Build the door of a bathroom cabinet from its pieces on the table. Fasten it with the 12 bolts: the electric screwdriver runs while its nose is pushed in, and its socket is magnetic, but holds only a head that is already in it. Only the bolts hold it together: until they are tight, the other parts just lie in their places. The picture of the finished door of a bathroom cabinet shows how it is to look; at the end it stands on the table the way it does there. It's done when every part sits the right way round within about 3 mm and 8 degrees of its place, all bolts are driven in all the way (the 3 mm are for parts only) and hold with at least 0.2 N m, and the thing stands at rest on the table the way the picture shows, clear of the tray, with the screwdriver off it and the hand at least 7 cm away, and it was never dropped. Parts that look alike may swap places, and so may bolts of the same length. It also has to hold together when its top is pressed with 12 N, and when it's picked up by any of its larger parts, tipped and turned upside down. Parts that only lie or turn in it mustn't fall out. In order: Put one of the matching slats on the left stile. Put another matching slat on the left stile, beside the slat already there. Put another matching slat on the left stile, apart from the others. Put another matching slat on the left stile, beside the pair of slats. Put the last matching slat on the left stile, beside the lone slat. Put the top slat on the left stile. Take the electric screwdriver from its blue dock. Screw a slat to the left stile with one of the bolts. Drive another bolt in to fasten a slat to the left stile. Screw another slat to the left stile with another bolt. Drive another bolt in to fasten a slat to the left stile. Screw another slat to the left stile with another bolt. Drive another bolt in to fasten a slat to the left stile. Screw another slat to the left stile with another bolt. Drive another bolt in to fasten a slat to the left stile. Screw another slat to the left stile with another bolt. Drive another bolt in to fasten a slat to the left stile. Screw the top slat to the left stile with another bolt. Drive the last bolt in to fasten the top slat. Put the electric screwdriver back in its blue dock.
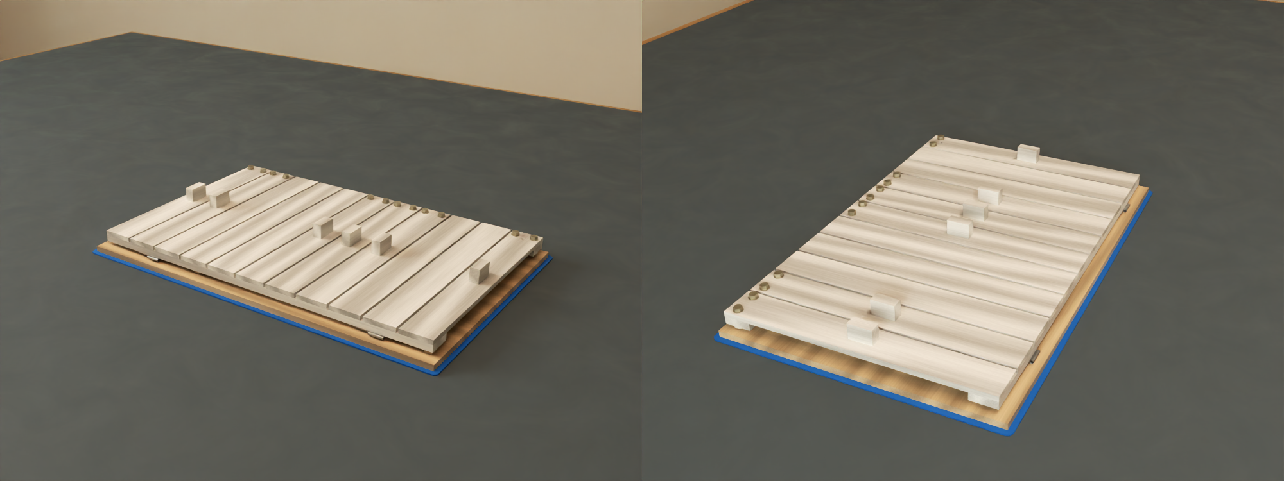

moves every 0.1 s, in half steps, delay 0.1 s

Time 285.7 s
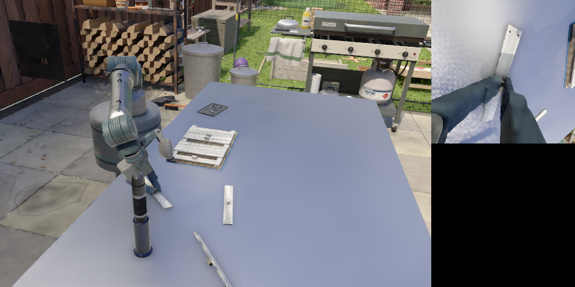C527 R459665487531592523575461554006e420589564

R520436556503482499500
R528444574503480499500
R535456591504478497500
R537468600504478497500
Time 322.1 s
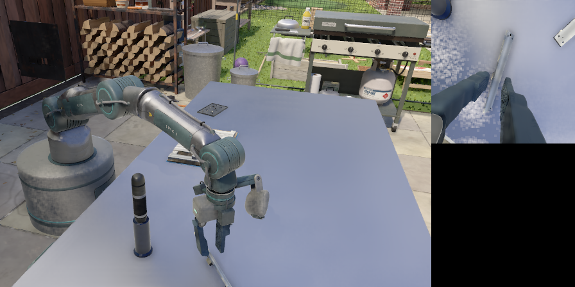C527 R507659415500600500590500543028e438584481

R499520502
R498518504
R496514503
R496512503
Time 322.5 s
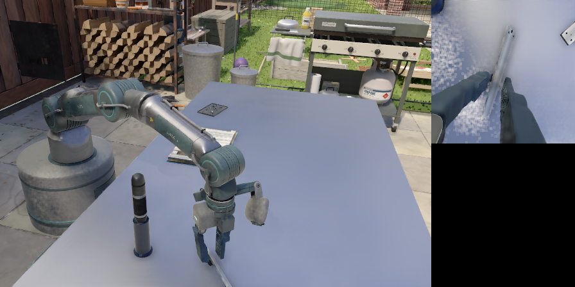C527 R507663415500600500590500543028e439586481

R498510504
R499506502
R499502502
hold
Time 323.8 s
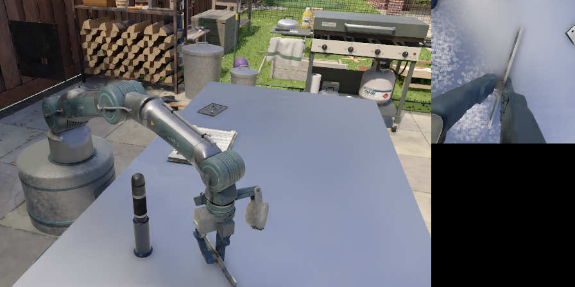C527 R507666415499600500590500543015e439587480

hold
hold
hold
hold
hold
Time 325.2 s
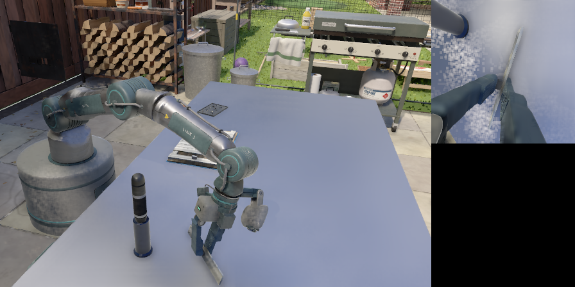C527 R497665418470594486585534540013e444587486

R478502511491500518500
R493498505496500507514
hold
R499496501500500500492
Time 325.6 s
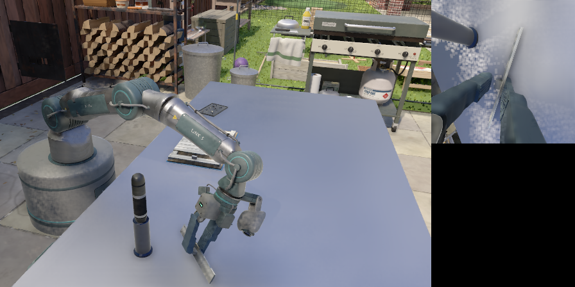C527 R493666420457588480580547538027e447588489

R502498504
R507500507
R512498508500500500504
R513496509
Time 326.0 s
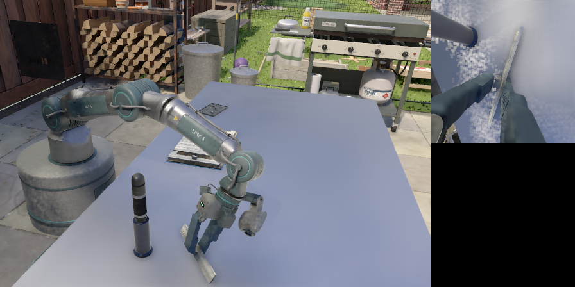C527 R494666420457588480580547538019e447589489

R513494512
R513496512
R512494511
R512492508
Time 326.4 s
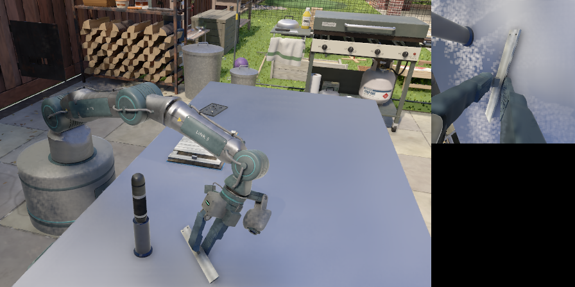C527 R497665421457588480580547538022e449592489

R512486508
R509484508500500500491
R503480505500496500500
R499474501500492497500
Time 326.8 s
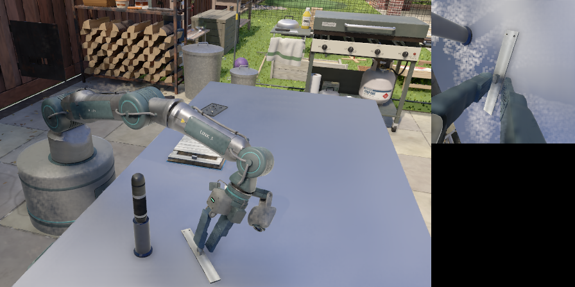C527 R500664423457588480580547538022e451595490

R497468500503482494500
R496466502504474493500
R496470501506468491500
R497474500506464492500
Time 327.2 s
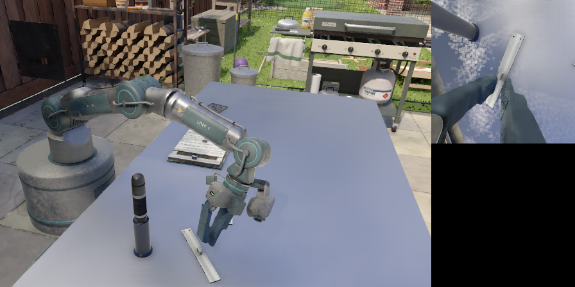C527 R500659422462590477576544548013e448586492

R497476500506462492500
R497478502507462490500
R495480503508462490500
R494484501508462493500
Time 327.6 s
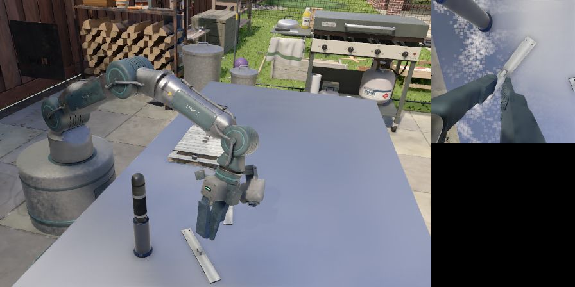C527 R500654422474593473563537568013e441572494

R495488503508462494500
R494488502510462493500
R494486502511462494500
R494488502512462497500
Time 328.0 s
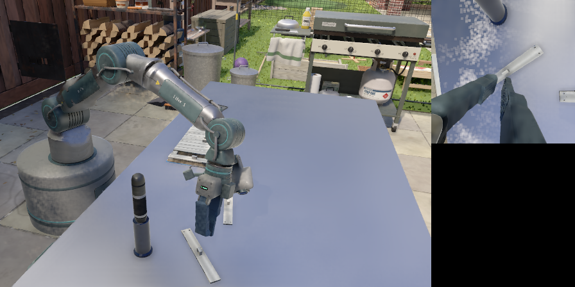C527 R499652422487595473543530585013e435564496

R494490501510462498500
R496490501510462496500
R496492502512462497500
R496492500512462497500
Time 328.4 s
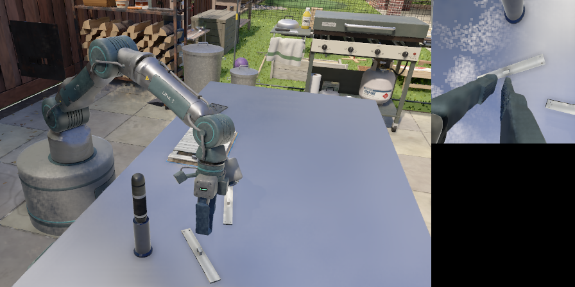C527 R499650422496597478518523596013e431560495

R494492500510462500500
R494492502510462501500
R494494501512462501500
R494494501512462502500
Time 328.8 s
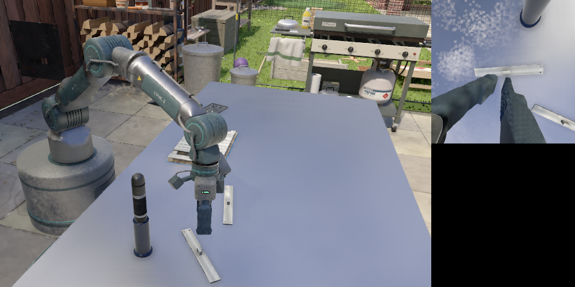C527 R498649422501599485491515599013e429560493

R494496501510462502500
R495496503510462503500
R494496500509462503500
R496498500511462505500
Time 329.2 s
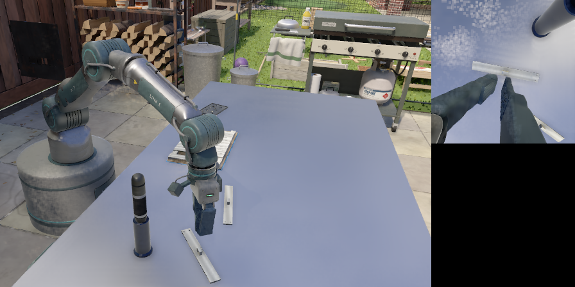C527 R497649421503600493464507593013e429562490

R494498499511462505500
R495500501510462506500
R494498501507462507500
R494498501507462508500
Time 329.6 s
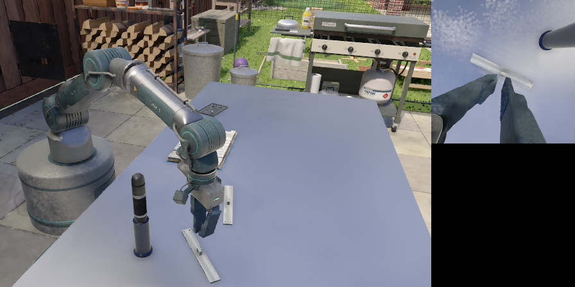C527 R496649421500600501440499580013e430567486

R496498499506462508500
R494500500506462508500
R494500503507462510500
R494498502506462510500
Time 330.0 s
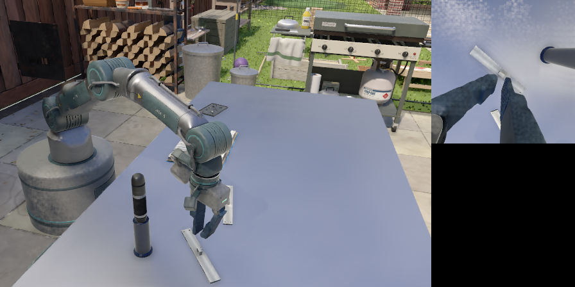C527 R495650420493600505421491560013e433573484

R493500500504462509500
R494500502504462509500
R494500501503462510500
R496502500504462512500
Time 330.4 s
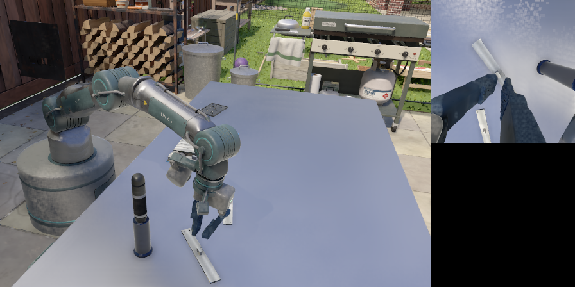C527 R494650420485599506408484536013e436579482

R495504498501462513500
R496506501502466510500
R497502503500478506500
hold
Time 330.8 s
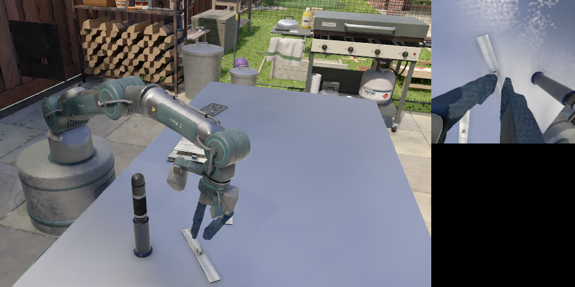C527 R494651420476597503403476510013e440585482

hold
hold
hold
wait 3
R497500503500492502500
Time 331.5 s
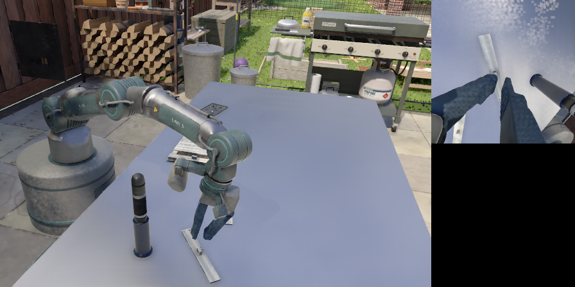C527 R494651420475597502403475507013e440585482

R497502503499478506500
R497506503500466508500
R494508501498462511500
R494510501497462510500
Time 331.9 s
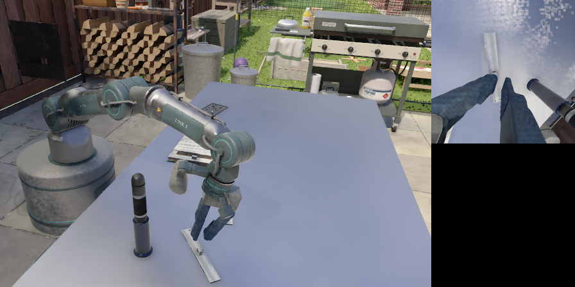C527 R494653420471596498405471490013e441586483

R496512502497462510500
R496512502498466510500
R496512504498472508500
R498512504497478506500
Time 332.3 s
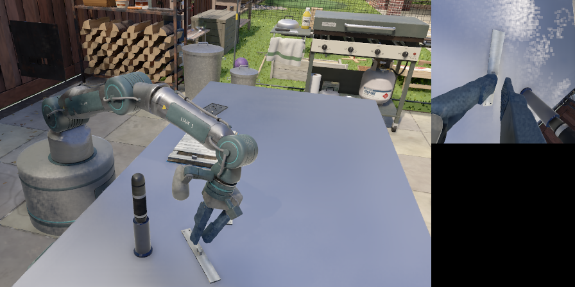C527 R493656419465593488413464468013e442583487

R499510506497486504500
R499508504498494502500
hold
hold
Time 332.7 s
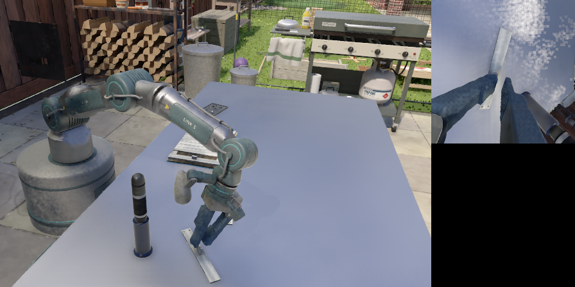C527 R493659420464592484417461461013e443581488

R498496502
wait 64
R498504502
R500512502
R500518502500498500500
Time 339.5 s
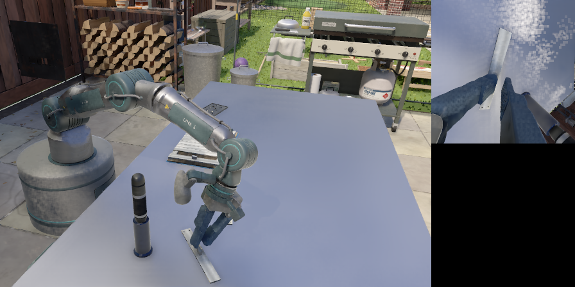C527 R493659420465592484417461461013e443581488

R500520502
R497518504
R497516504
R497512504
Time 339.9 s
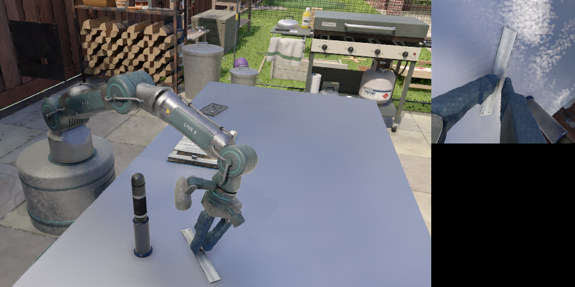C527 R493663420465592484417461460013e443583488

R499510504
R500506502
R498504502
hold
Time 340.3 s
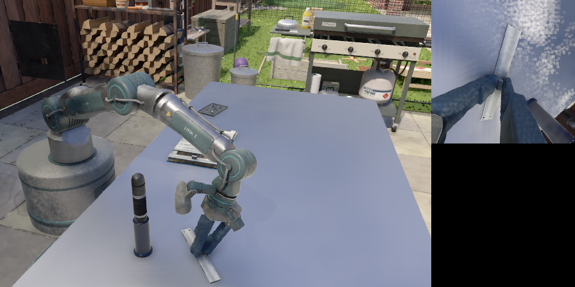C527 R493666420465592484417461460013e444584488

hold
R498498502500500500493
hold
hold
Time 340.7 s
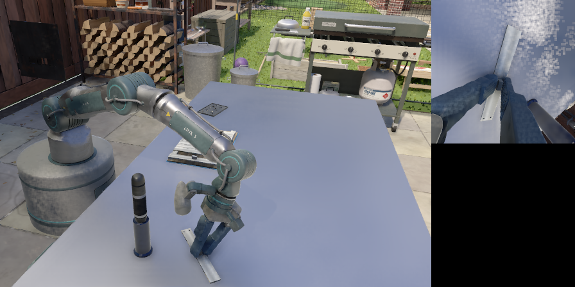C527 R493666420465592484417461460013e444584488

hold
hold
hold
R497498504500500500497
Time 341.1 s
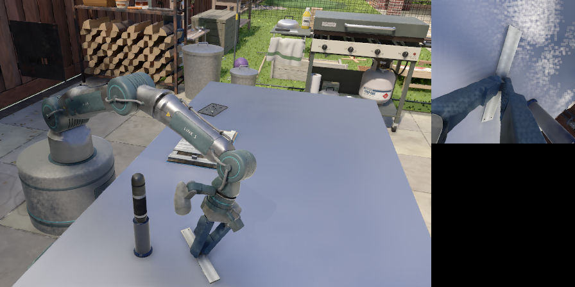C527 R493666420465592484417461460006e444584488

hold
hold
hold
hold
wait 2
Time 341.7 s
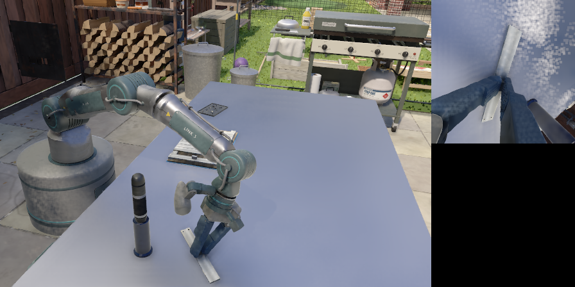C527 R493666420465592484417461460006e444584488

R500498502
R500490502
R502478502
R501458516498494500500
R501444537498486500500
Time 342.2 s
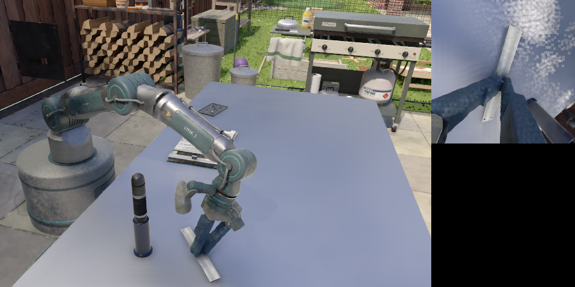C527 R493665420465592484417461460006e444583488

R498440567500480502500
R498450590500478502500
R495464605499476504500
R491472609499478504500
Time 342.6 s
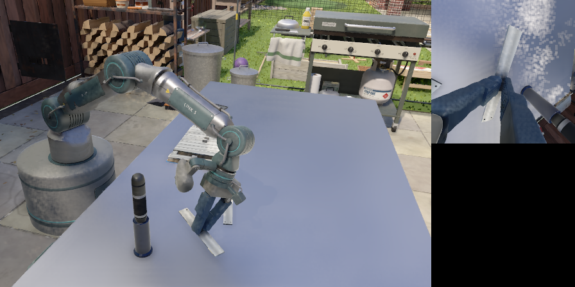C527 R493655431466592479423460451006e440568497

R489482609499480502500
R491486609499482502500
R491486610499482502500
R492488610499482502500
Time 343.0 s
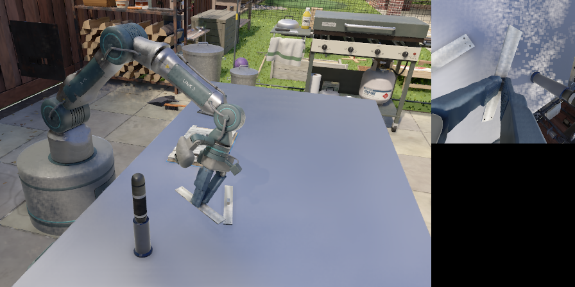C527 R491651453468591472432458440006e435553512

R492492609499482502500
R495496605501482503500
R497494607502482501500
R498492609500482500500
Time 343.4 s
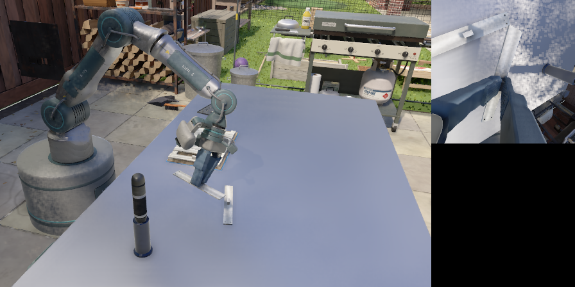C527 R490650476471590467441456432006e431545525

R494492611499482502500
R495498612500482503500
R496504610502482501500
R495506607500482500500
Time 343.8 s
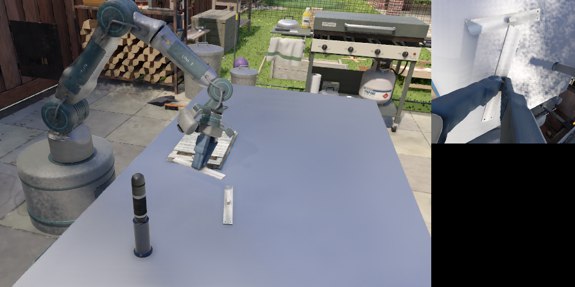C527 R490649498475589462451455425006e427540536

R493508605499482501500
R494508606499480501500
R495508605499480501500
R494510602501478501500
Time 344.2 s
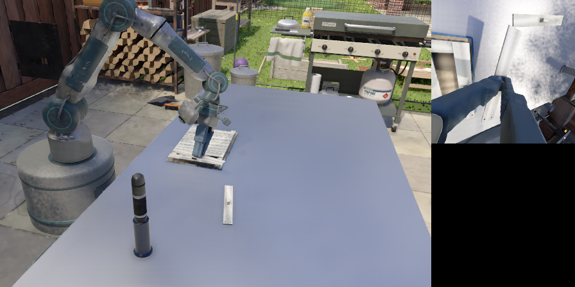C527 R489651520480588458462453420006e425538547

R496518589501478502500
R496524571500480500500
R497524544500486500500
R495520518500492500500
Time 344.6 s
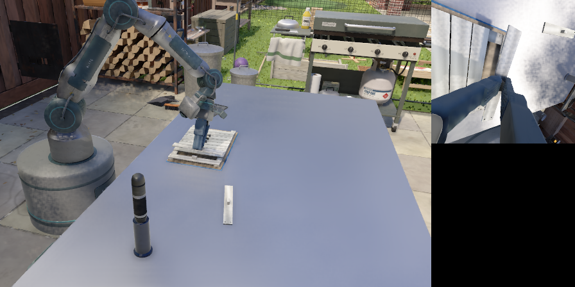C527 R488655539486588454475452416006e424538556

R497514502
hold
hold
hold
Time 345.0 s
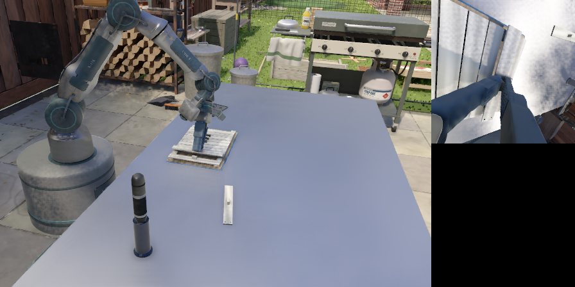C527 R488658541488587453478451415006e426539557

R497498499
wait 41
R496502498
R495508496
R494512494
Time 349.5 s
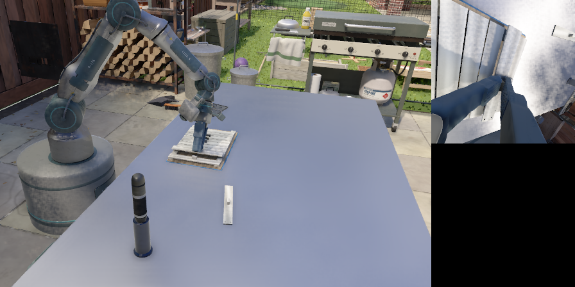C527 R488659541488588453478452415006e426539557

R494512494498498501500
R495510496
R496510498
R498508497
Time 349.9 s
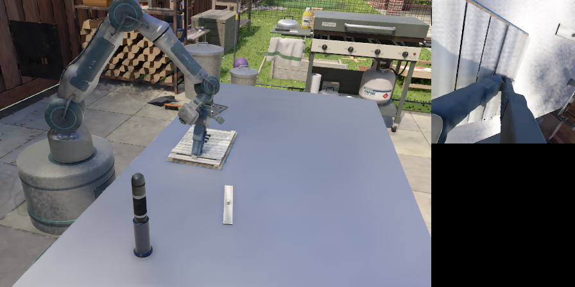C527 R487661541488587452479451415006e427540557

R498504497
R499502498
R497502499
hold
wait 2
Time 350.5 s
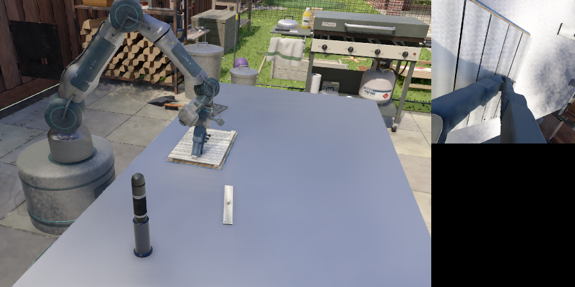C527 R487663540488587452479451415006e428541558

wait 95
R497500499500500500504
hold
hold
R496498498
R497496499
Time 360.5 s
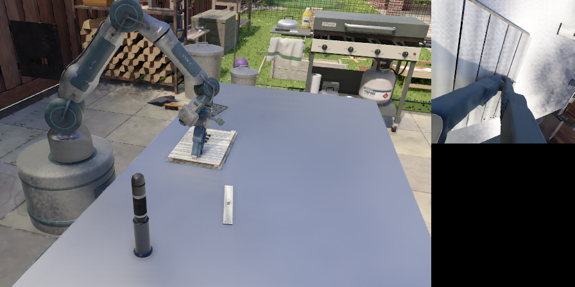C527 R487662540488587452479451415008e428541557

R496490498
R496484498
R498474497
R499466498500500500503
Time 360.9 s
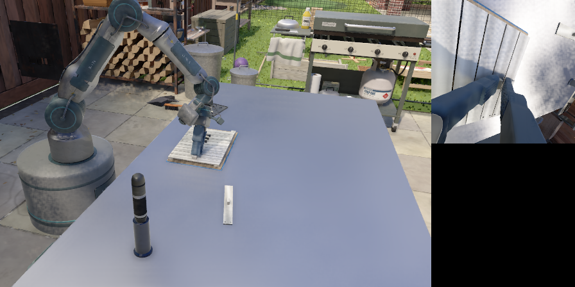C527 R487661540488587453479451415010e427540557

R498466497500502500500
R498472497502506499500
R502474487502516499500
R507476477503524501500
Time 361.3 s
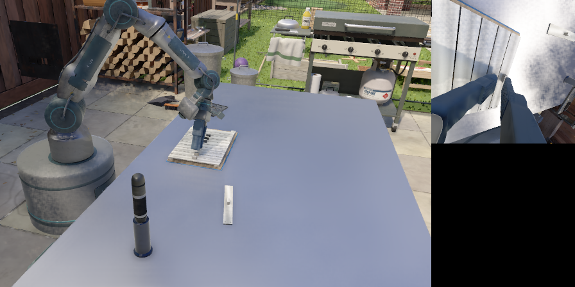C527 R487655539487587453478451416013e423538556

R515480461503532501500
R522484449502536499500
R526486437503540497500
R526488426503540497500
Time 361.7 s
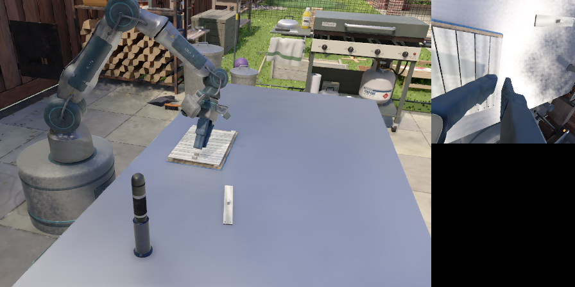C527 R490651532478588458460453421013e427539552

R529490421501540499500
R532494421501540498500
R533496423501538498500
R531496423502538497500
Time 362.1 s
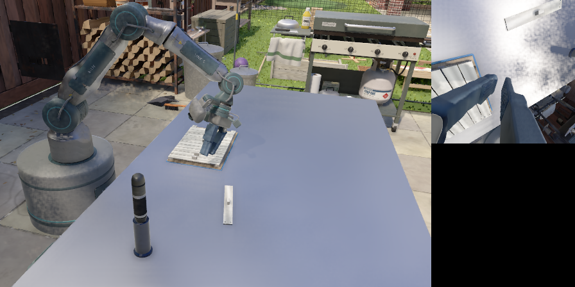C527 R497650517468589468439455435013e435545542

R531498424502538496500
R531500420500540496500
R530504419499540497500
R527504420501538496500
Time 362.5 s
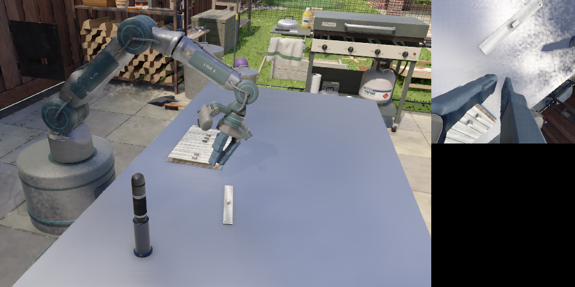C527 R504649501462590479422457454013e442553532

R526508426501538496500
R524512432500538496500
R521518439500538496500
R519518448500538496500
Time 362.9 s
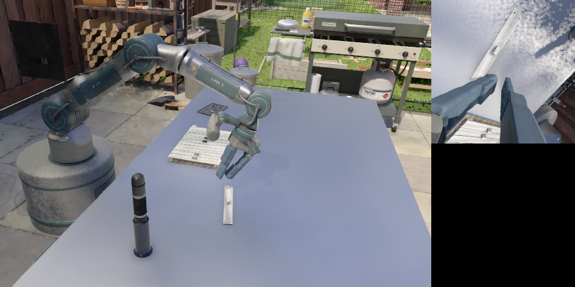C527 R510651485460591491412459478013e449565520

R515518457498534498500
R512522468498528498500
R506522480500518498500
R500518492500510498500
